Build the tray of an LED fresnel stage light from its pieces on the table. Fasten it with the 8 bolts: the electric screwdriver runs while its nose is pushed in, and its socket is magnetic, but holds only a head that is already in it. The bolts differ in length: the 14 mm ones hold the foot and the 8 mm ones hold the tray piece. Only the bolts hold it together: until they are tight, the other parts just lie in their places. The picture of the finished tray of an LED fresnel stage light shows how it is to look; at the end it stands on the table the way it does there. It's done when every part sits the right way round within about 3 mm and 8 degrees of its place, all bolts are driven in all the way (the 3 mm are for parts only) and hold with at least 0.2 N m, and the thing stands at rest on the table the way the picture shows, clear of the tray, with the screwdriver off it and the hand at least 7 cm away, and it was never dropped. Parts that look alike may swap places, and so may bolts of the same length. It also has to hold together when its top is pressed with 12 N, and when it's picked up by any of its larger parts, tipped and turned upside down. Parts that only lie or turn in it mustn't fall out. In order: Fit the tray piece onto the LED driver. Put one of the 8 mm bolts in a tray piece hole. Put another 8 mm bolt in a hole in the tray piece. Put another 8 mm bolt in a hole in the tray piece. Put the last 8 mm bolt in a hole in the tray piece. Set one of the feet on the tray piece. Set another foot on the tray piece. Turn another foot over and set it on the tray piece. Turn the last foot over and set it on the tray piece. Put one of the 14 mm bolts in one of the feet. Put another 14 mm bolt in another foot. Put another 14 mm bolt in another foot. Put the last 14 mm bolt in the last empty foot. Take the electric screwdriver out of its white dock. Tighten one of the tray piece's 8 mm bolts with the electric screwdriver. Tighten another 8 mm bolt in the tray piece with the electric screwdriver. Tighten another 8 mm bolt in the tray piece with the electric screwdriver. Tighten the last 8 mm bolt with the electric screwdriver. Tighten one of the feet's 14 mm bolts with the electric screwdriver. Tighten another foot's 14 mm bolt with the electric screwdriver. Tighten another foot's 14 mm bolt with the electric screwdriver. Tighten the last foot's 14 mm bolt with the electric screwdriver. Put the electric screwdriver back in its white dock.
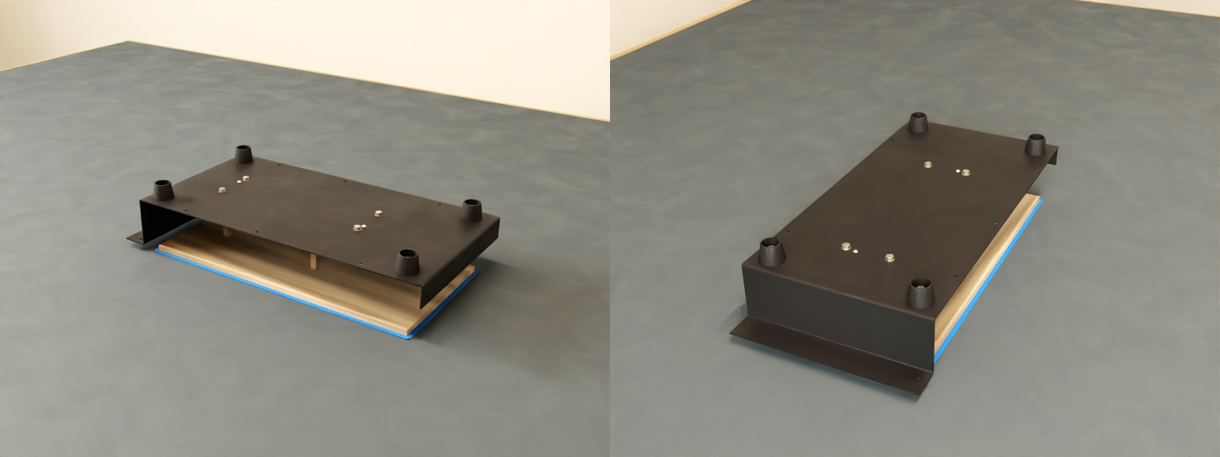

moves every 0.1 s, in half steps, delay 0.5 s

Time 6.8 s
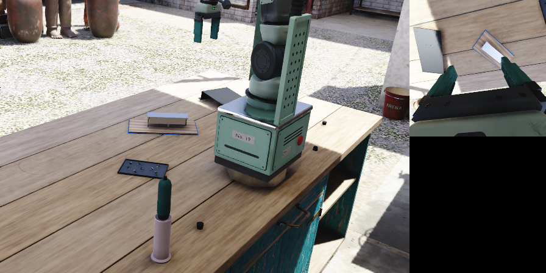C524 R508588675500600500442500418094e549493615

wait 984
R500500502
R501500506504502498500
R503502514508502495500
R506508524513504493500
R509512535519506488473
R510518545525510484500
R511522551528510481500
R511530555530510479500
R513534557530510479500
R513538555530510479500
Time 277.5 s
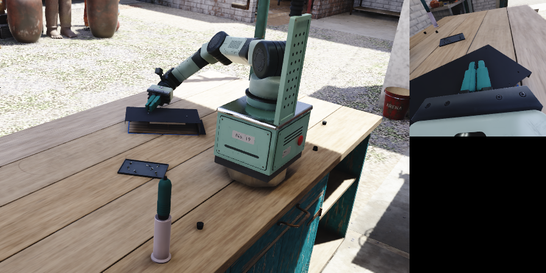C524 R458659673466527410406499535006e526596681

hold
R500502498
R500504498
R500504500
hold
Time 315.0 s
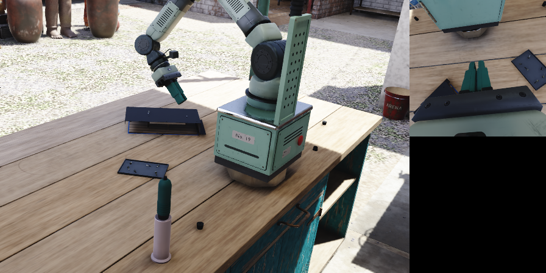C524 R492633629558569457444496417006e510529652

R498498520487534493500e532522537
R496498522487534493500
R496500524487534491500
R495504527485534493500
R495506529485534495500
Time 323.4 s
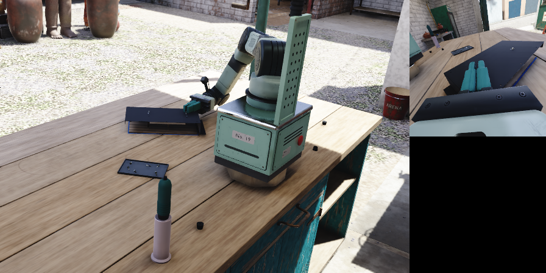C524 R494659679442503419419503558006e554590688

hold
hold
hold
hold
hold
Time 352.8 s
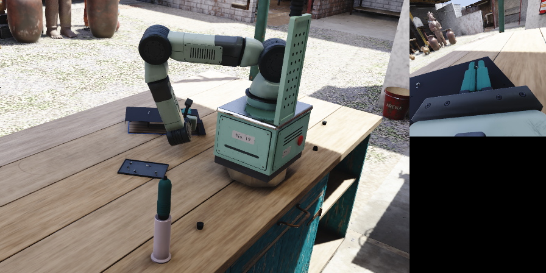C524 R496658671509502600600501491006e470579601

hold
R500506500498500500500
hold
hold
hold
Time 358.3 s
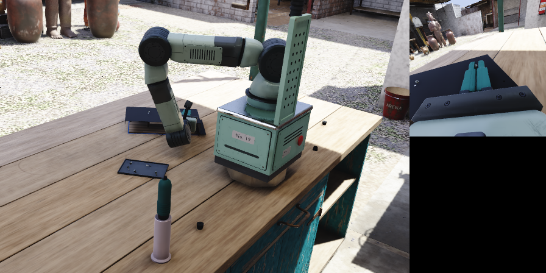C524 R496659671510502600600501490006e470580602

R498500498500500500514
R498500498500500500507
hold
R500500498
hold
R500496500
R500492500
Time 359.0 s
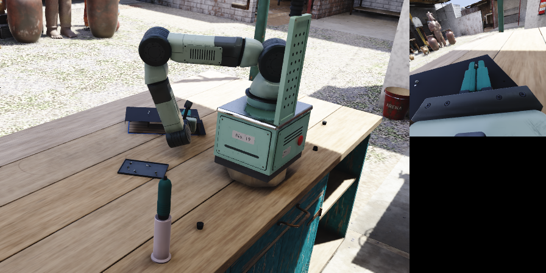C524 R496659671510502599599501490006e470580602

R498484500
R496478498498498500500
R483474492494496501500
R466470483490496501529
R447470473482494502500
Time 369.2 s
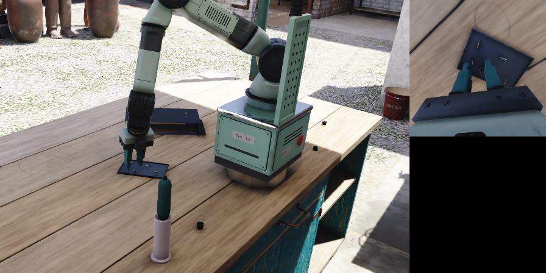C524 R456671579488597521587500549022e479540597

R498512500
R500508500
hold
hold
R500500500500500500487
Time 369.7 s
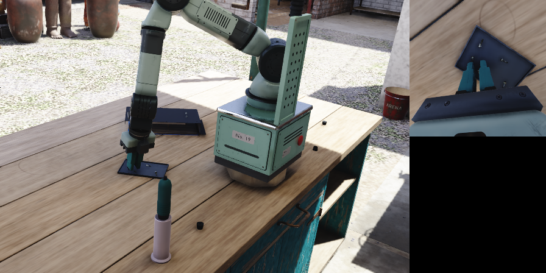C524 R457674578486597520582500557013e479542596

hold
hold
hold
hold
hold
hold
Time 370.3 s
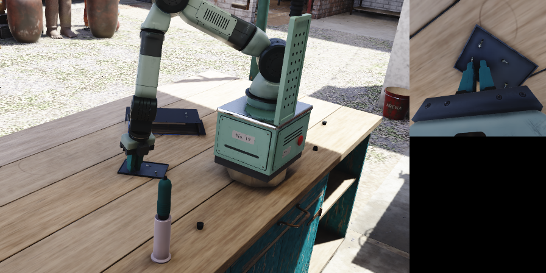C524 R457675578486597520582500557013e478543596

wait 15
R500494500
R498488502
R493480509502502502500
R486472517506504503500e509482509
R475462531511506507500
R464456544515510511500
R455454557521514512500
R450454567525516514500
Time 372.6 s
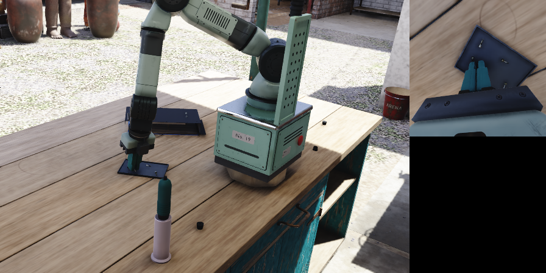C524 R456674578486597520582500557006e479542596

R453458573528516515500
R457460578530518515500
R463468580530518515500
R471472579531518513500
R479476576531518511500
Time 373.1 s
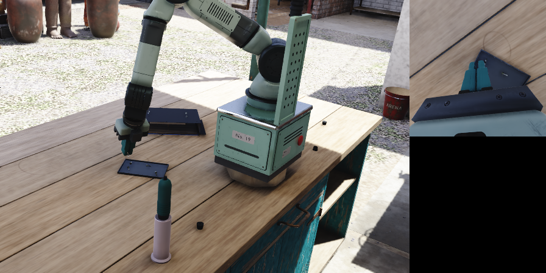C524 R448663588481593532586500551006e482536597

R488478580531518511500
R495482579531516511500
R501484576531516509500
R509486575533518507500e484534500
R517488575533518507500
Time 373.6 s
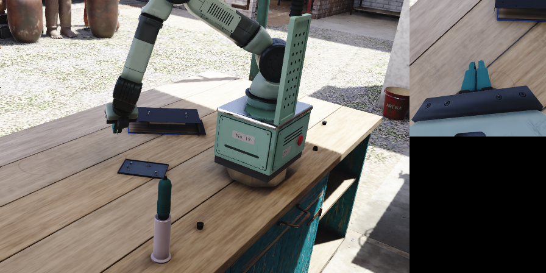C524 R438654607477580556593500537006e482535595

R525488574533518505500
R531490575533518505500
R539496575532518503500
R545502574532518501500
R551508571532518501500
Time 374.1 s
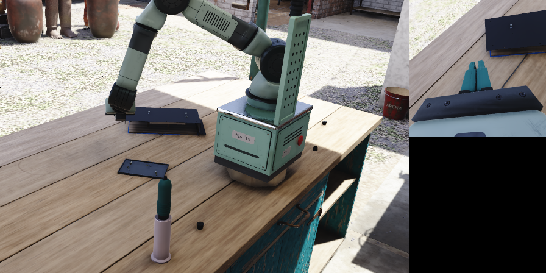C524 R437649630483555582598501520006e479542593

R553512567532516501500
R550518558528514499500
R542522544520512500500
R533526531514508499500
R522528520510506499500
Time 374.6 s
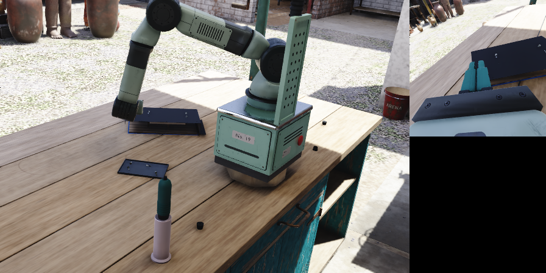C524 R446647651497527596600501503006e474554593

R511528509
R504524504
R500516500
R498510500
hold
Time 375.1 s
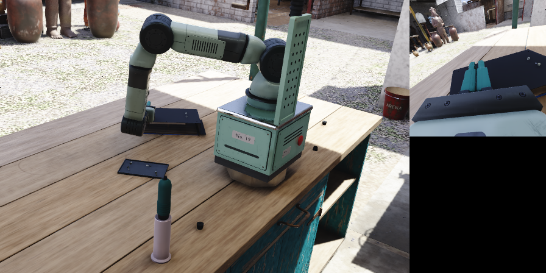C524 R457651665508506600600502492006e470570596

hold
hold
hold
hold
hold
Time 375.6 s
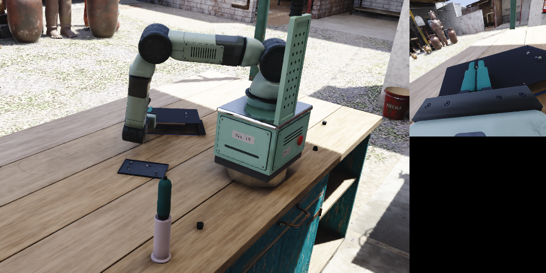C524 R459657667510502599599502490006e470577596

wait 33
R500504500
R500506500
R500506500
R500506500e501504508
R500506500
R500506500
hold
hold
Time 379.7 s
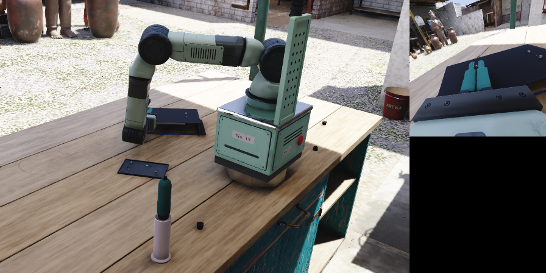C524 R459658667510503599599502490006e469578596

hold
hold
hold
hold
hold
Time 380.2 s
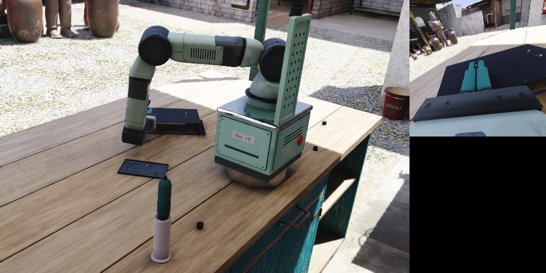C524 R459659667510502599599502490006e469579597

hold
hold
R500504498
R502504500
hold
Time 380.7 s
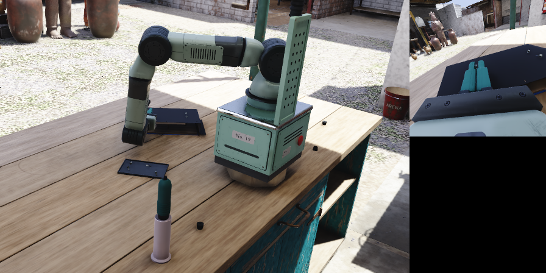C524 R459659667510502599599502490006e469579597

R504504500
R502506498
hold
hold
hold
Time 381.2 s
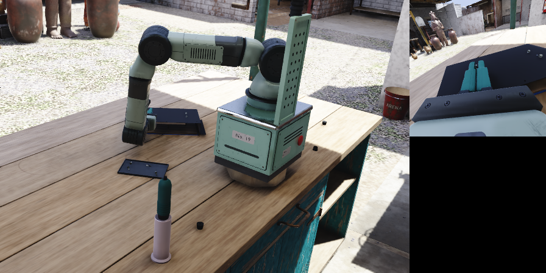C524 R459659667510502599599502490006e469578597

R500500500
hold
hold
hold
hold
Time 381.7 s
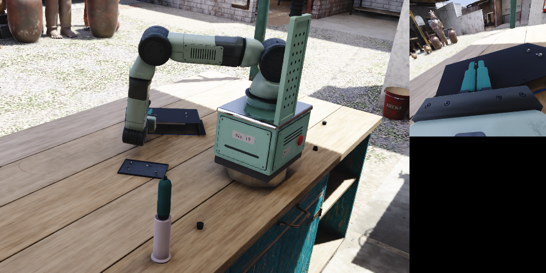C524 R459659666510502599599502490006e469579597

hold
hold
hold
hold
hold
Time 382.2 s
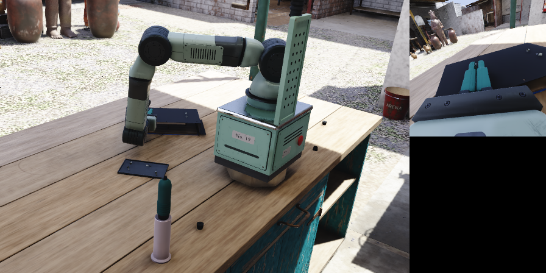C524 R459659666510503599599502490006e469579597

hold
hold
hold
hold
hold
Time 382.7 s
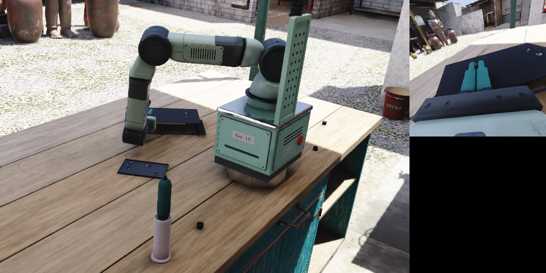C524 R459659666510503599599502490006e469579597

hold
hold
hold
hold
hold
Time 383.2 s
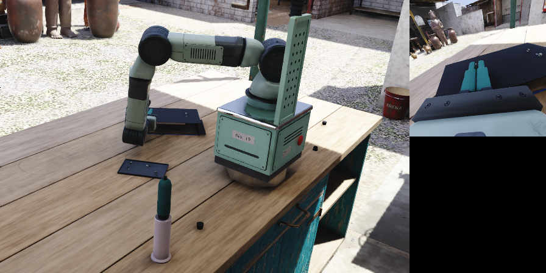C524 R459659666510503599599502490006e469579597

hold
hold
hold
hold
hold
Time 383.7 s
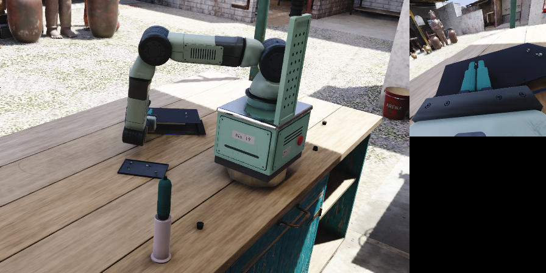C524 R459659666510503599599502490006e469579597

hold
hold
hold
hold
hold
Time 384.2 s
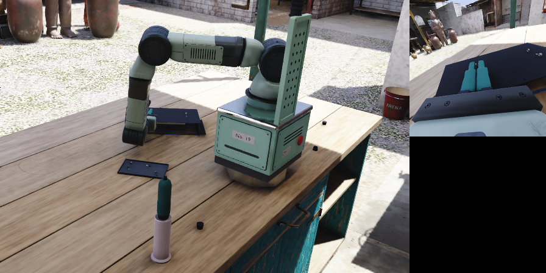C524 R459659666510503599599502490006e469579597

hold
hold
hold
hold
hold
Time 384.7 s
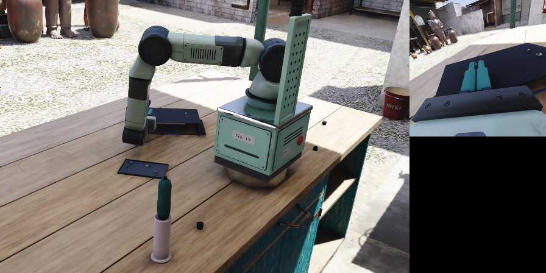C524 R459659666510503599599502490006e469579597

hold
hold
hold
hold
hold
hold
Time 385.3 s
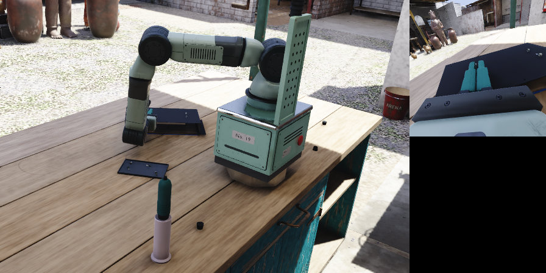C524 R459659666510503599599502490006e469579597

hold
hold
hold
hold
hold
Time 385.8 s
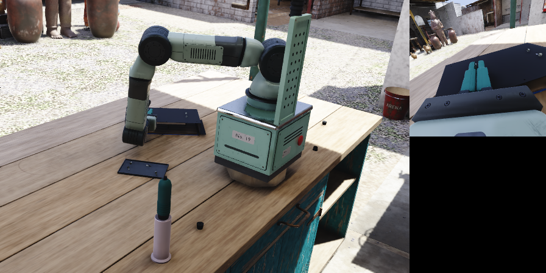C524 R459659666510503599599502490006e469579597

hold
hold
hold
hold
hold
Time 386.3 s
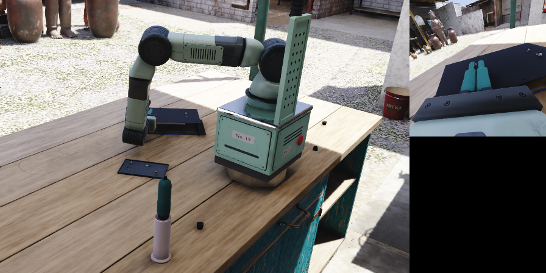C524 R459659666510503599599502490006e469579597

hold
hold
hold
hold
hold
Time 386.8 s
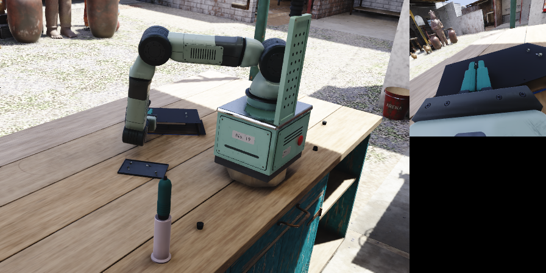C524 R459659666510503599599502490006e469579597

hold
hold
hold
hold
hold
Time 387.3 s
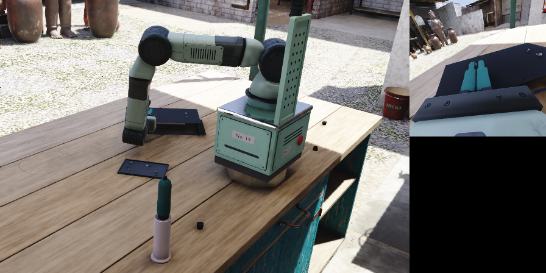C524 R459659666510503599599502490006e469579597

hold
hold
hold
hold
hold
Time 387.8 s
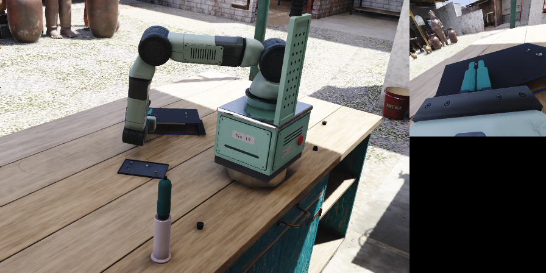C524 R459659666510503599599502490006e469579597

hold
hold
hold
hold
hold
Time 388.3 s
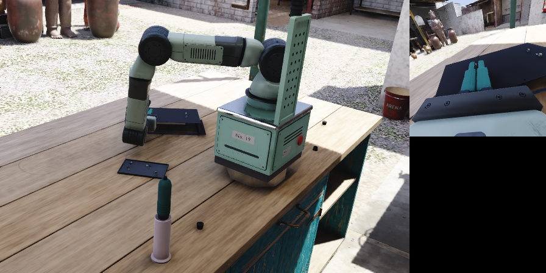C524 R459659666510503599599502490006e469579597

hold
hold
hold
hold
hold
hold
